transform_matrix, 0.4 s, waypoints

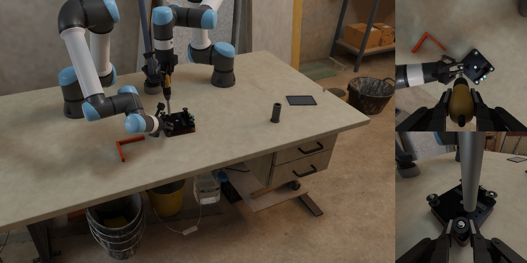R 446 -72 825, -55 64 -54, 76 64 0, 27. L 437 -63 1048, 0 1 -100, -64 77 1, 34. Camera 1672 -469 1715, -74 33 -59, 40 91 1
right matrix: -0.343 0.765 -0.546 0.446 0.413 0.644 0.644 -0.072 0.844 -0.005 -0.537 0.825; gripper: 0.027
left matrix: -0.765 -0.644 -0.005 0.437 -0.644 0.765 0.007 -0.063 -0.001 0.009 -1.000 1.048; gripper: 0.034

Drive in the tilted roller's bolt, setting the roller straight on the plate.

right matrix: -0.343 0.765 -0.545 0.446 0.413 0.644 0.644 -0.072 0.844 -0.005 -0.537 0.822; gripper: 0.000
left matrix: -0.762 -0.647 -0.008 0.437 -0.647 0.762 -0.001 -0.064 0.007 0.005 -1.000 1.048; gripper: 0.024
